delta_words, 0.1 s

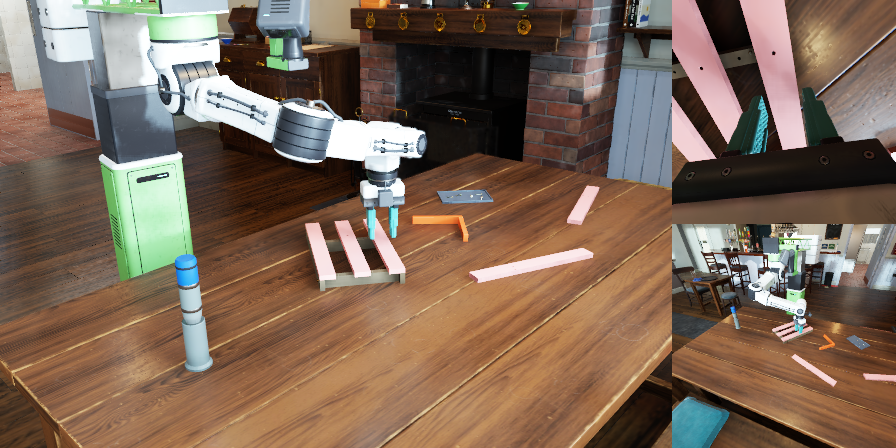R 91 567 1394, 0 100 0, 99 0 13, 40. Base. Camera 625, -1 36 93, 100 3 0

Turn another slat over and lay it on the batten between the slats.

R up 1 near 6 tipaway 0 open 2 B500500500
